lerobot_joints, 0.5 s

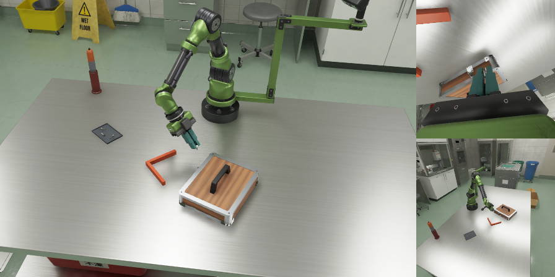R joints 19 23 -15 119 27 71 -133, 341 -71 90, 17 54 -82, -78 59 23, 8. Camera 1494 81 1092, -76 -7 -64, -11 99 3
{"j1.pos": 19.1, "j2.pos": 22.5, "j3.pos": -14.7, "j4.pos": 119.2, "j5.pos": 26.8, "j6.pos": 70.7, "j7.pos": -133.4, "grip.pos": 9}

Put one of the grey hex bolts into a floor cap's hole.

{"j1.pos": 20.8, "j2.pos": 18.4, "j3.pos": -7.6, "j4.pos": 131.0, "j5.pos": 45.8, "j6.pos": 61.7, "j7.pos": -154.8, "grip.pos": 0}
